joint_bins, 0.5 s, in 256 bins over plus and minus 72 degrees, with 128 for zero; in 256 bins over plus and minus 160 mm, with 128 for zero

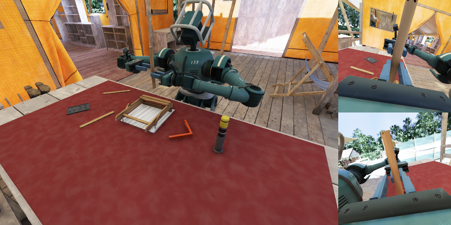R joints 87 71 -75 119 -6 43 -74, 380 -102 322, 0 100 1, 100 0 0, 36. L joints 87 45 -80 119 -21 19 -66, 382 -53 296, -1 -100 1, -100 1 0, 21. Torso joints 245. Base. Camera 997 477 598, -67 -48 -57, -57 82 -2

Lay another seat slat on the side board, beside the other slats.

128 128 128 128 128 128 128 83 128 128 128 128 128 128 128 35 128 128 82 128
